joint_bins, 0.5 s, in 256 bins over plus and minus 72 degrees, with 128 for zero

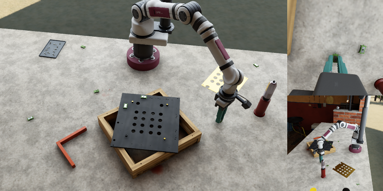R joints -47 61 65 -17 63 157, 357 378 26, -1 0 -100, -79 61 1, 12. Camera 1135 170 966, -67 -10 -73, -15 99 0

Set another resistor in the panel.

122 118 129 97 145 118 0
